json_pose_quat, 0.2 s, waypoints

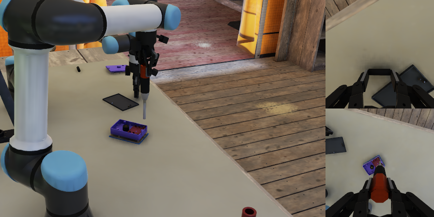R 454 -17 291, 1 1 -100, 23 -97 0, 32. L 559 328 36, 1 1 -100, -43 -90 -2, 49. Camera -116 -1371 876, 39 80 -45, 91 -41 4
{"right": {"position": [0.454, -0.017, 0.291], "rotation": [0.003, -0.993, -0.116, -0.005], "gripper": 0.032}, "left": {"position": [0.559, 0.328, 0.036], "rotation": [0.007, -0.975, 0.220, -0.002], "gripper": 0.049}}

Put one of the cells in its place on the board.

{"right": {"position": [0.451, -0.050, 0.311], "rotation": [0.003, -0.992, -0.128, -0.005], "gripper": 0.023}, "left": {"position": [0.553, 0.313, 0.062], "rotation": [0.007, -0.972, 0.233, -0.002], "gripper": 0.043}}
